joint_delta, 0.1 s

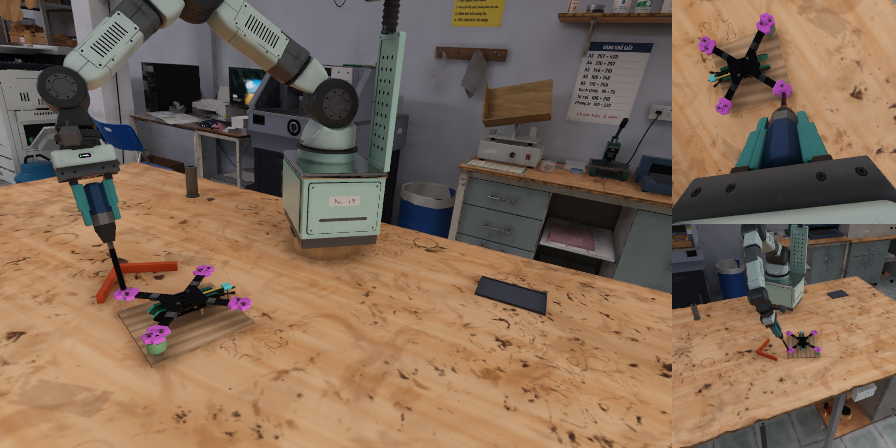R joints -2 51 22 88 6 50 83, 484 195 941, -20 32 -92, 93 35 -8, 34. Camera 286 953 1220, -29 -88 -37, -96 29 7

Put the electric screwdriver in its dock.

R544529526482523521454490
